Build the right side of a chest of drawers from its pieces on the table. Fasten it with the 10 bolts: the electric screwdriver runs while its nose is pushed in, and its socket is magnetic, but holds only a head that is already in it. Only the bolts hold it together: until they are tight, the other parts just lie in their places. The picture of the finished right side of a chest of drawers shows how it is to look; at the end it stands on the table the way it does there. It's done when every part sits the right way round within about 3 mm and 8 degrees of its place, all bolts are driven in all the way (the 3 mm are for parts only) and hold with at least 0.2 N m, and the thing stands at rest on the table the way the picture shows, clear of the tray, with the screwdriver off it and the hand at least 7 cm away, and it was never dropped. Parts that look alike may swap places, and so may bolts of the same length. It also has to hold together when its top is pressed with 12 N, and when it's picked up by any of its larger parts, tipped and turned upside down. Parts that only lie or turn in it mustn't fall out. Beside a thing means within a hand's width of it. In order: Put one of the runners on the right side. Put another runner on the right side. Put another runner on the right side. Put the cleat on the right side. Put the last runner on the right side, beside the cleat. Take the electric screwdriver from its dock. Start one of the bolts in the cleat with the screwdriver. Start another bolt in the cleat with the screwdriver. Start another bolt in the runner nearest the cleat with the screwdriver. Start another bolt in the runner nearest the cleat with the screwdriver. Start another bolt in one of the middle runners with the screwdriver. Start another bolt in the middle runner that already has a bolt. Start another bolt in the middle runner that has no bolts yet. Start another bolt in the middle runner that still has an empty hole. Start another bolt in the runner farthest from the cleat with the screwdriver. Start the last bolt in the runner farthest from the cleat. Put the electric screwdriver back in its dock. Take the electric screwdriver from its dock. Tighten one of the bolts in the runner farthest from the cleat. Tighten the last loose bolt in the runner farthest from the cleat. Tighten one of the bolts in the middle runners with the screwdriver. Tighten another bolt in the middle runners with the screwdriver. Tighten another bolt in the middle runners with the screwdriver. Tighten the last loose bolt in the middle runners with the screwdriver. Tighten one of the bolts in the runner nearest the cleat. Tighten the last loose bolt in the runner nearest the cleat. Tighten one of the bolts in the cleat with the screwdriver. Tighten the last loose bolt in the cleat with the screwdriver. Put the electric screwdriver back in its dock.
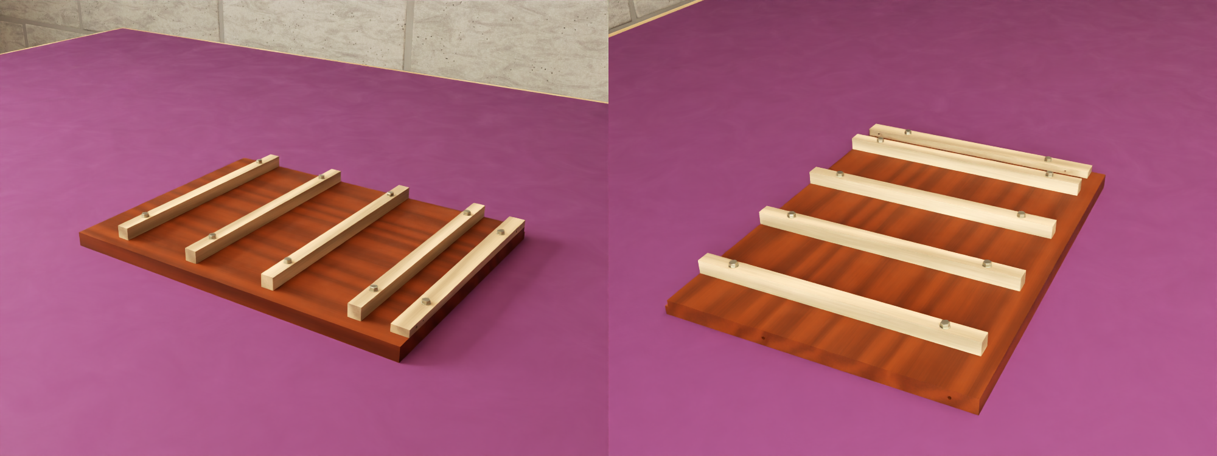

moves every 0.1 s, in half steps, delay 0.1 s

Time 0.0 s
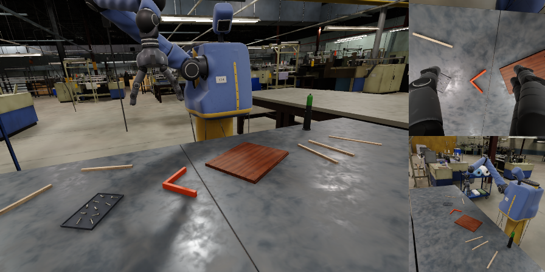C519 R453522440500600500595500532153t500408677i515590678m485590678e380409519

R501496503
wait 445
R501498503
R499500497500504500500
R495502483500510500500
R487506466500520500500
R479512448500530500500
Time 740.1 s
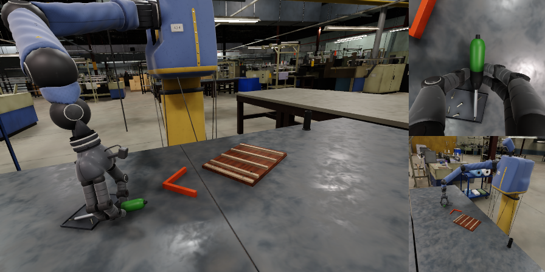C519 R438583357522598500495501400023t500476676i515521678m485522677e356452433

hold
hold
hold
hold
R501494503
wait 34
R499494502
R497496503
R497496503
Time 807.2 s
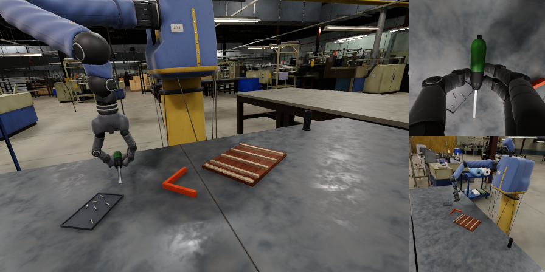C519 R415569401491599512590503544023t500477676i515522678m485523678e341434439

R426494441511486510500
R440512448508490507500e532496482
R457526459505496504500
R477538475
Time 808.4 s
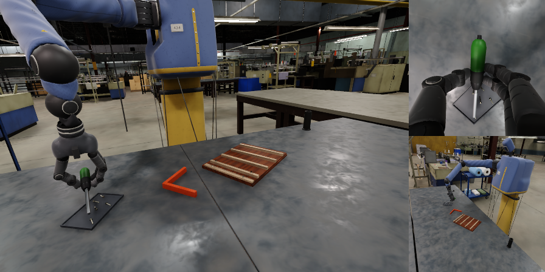C519 R399579386484597519586504552023t500477676i515522678m485523678e349435433

hold
hold
hold
hold
hold
hold
hold
Ri500478491
hold
hold
hold
hold
hold
hold
hold
Rt500523490
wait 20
R501500503
R503508503
R505514504
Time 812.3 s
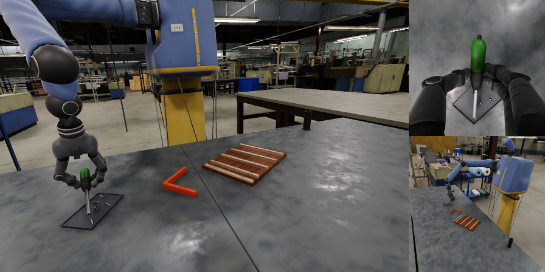C519 R399580386484597519586504552023t500477676i515522678m485522678e350435433

R506514502
R504508501
R502504501
hold
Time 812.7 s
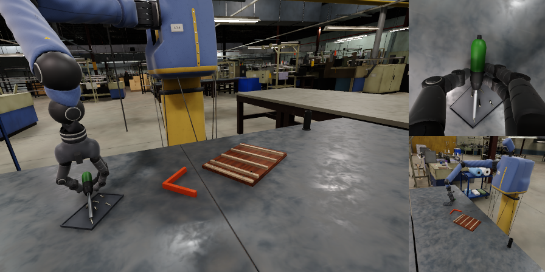C519 R400583386484597519586504552023t500477676i515522678m485522678e351437433

hold
R501496503499498502500
hold
hold
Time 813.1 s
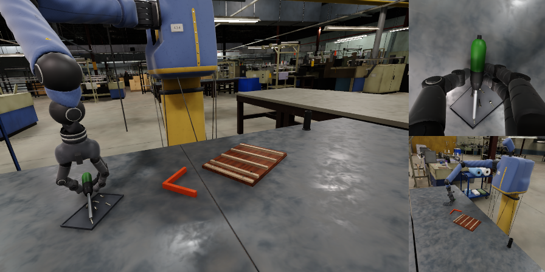C519 R400583385484597519585504552023t500477676i515522678m485522678e351437433

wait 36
Rt500523491
R500496500
R498496499
R500496500
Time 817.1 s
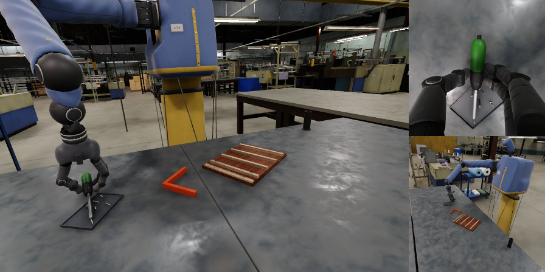C519 R400583385484597519585504552023t500477676i515522678m485522678e351437433

R504496499500502500500
R509494499500504500500
R511494498502504501500
R516496497502506501500
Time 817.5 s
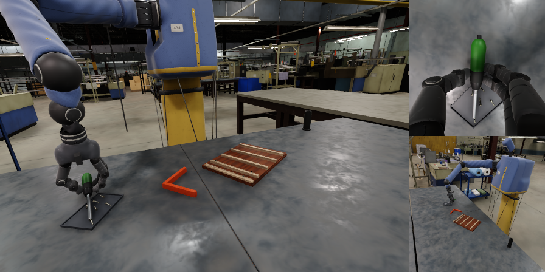C519 R401583384484597519586504550023t500477676i515522678m485522677e352438432

R516496497500508500500
R511496498t500524490
R507494498500504500500
hold
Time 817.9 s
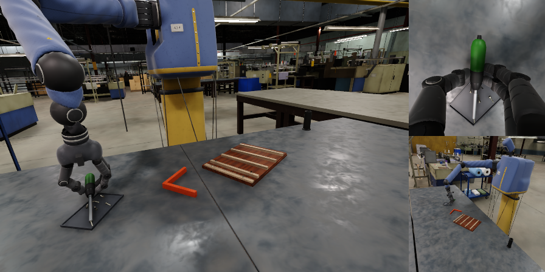C519 R403583383485597520588504547023t500477676i515522678m485522677e354438431

R504496501
hold
hold
hold
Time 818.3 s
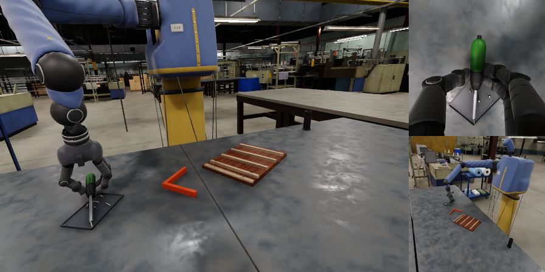C519 R404583383485597520588504547023t500477676i515522678m485522677e354439431

hold
hold
hold
hold
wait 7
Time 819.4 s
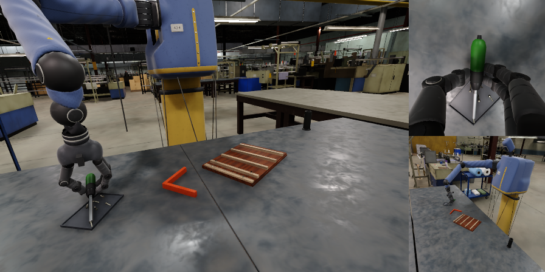C519 R404583383485597520588504547023t500477676i515522678m485522677e354438431

hold
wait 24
R494494498500494500500
R489494494500488500500
R489496494499488502500
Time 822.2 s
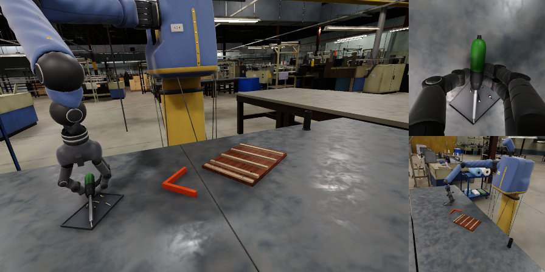C519 R403583383485597520587504549023t500477676i515522678m485522677e354438431

R497498497e513498494
hold
R504494499
Rm500480493
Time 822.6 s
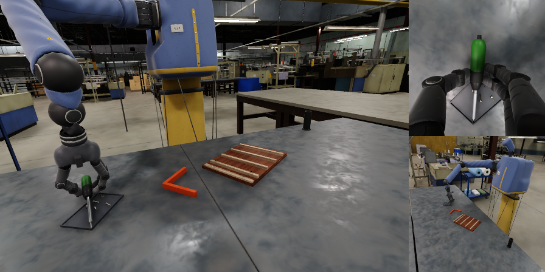C519 R402583382483597519585504553023t500477676i515522678m485522677e355437431

hold
hold
hold
hold
hold
hold
hold
hold
hold
hold
hold
hold
Ri500478491
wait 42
R501490504
R500480506
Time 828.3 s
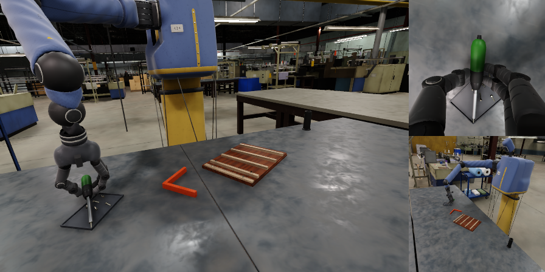C519 R402583382483597519585505553023t500477676i515522678m485522678e355437431

R503462514500502500500
R511444523501504498500
R531432532498510493500
R553428541495518490500
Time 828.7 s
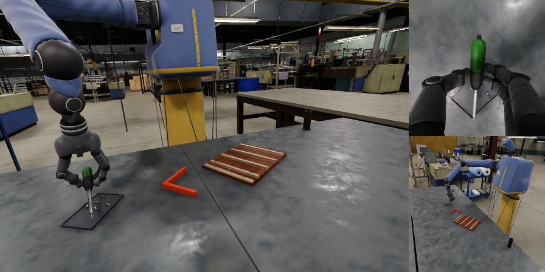C519 R405573385486597519587503550023t500477676i515522678m485522678e349432433

R569432544493530483500e452482527
R573446546494542476500
R570456547496548471500
R567466545498550470500
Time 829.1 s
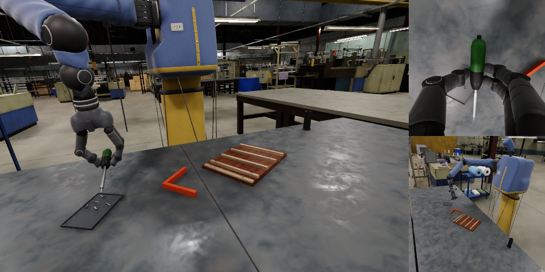C519 R418563393501599515596494529023t500477676i515522678m485522678e341429438

R565466538499550468500
R565470536501550467500e437518552
R567470537506550466500
R569472538508550465500
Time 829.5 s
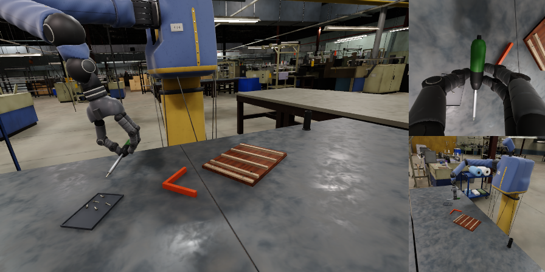C519 R432557401527596510596474495023t500477676i515522678m485522678e327433448

R567472537511548464500
R567474539514546462500
R567474539514544462500e457522548
R567476537516544461500
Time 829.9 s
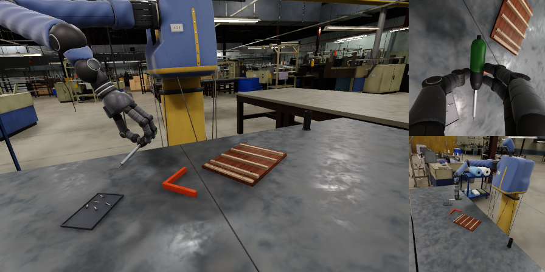C519 R448551409554584503577453457023t500477676i515522678m485522678e315438460

R569478538521542461500
R567480537523540459500
R570480540523538459500
R572480541526536458500e484534526
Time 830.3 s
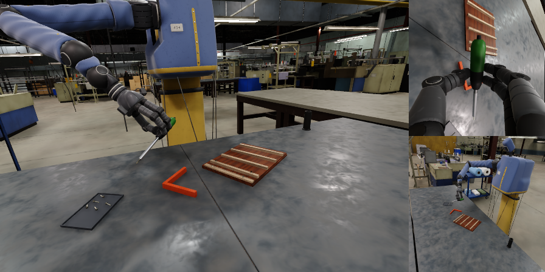C519 R461547415572570498551445434023t500477676i515522678m485522678e312443465

R574478544528534457500
R572474541528532457500
R573472539530530458500
R574472537531526456500e513554505
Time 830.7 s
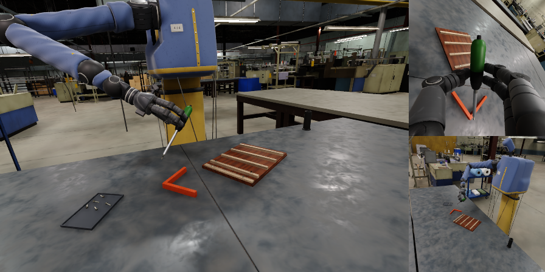C519 R478541424588546490515453413023t500477676i515522677m485522678e311453469

R576478538533524455500
R574486537535522455500
R577492541535518455500
R581498542533516455500e549600499
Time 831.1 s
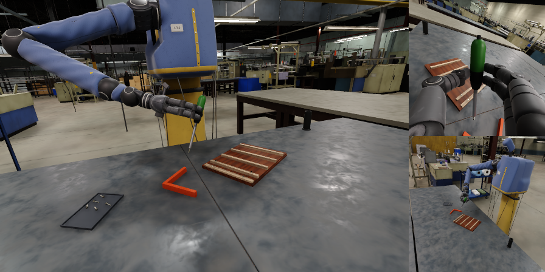C519 R492537430596524485492473404023t500477676i515522677m485522678e315463469

R584502543530512460500
R586508544525508466500
R579520541517506476500e565590498
R565532536509504486500
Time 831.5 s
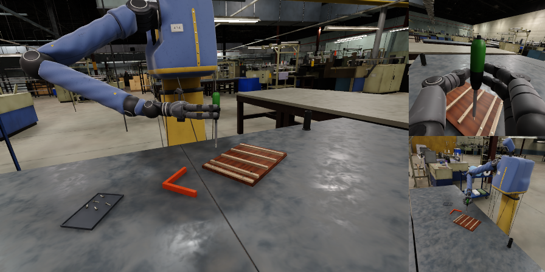C519 R509538439598502482482497402023t500477676i515522677m485522678e326483468

R545538527
R526538516
R510532508
R503520503
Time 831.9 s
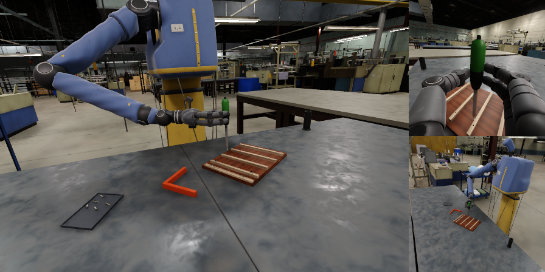C519 R517546443598499480480500402023t500477676i515522677m485522678e336495468

R501508503
R501502503
hold
hold
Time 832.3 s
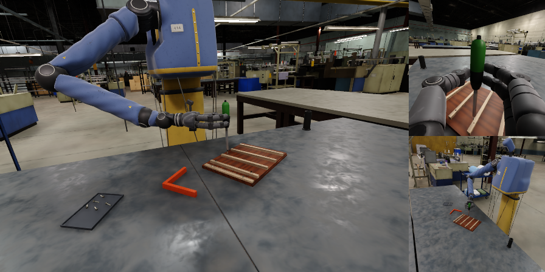C519 R517548443598499480480500402023t500477676i515522677m485522678e337497469

hold
hold
hold
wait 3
Ri500479492
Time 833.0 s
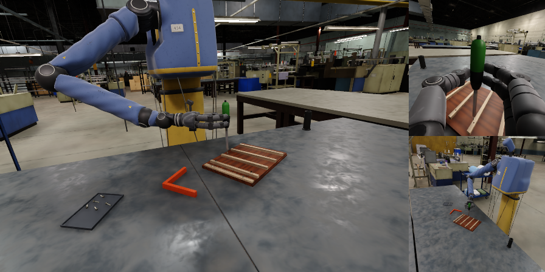C519 R517548443598499480480500402023t500477676i515522677m485522678e337497469

hold
hold
hold
hold
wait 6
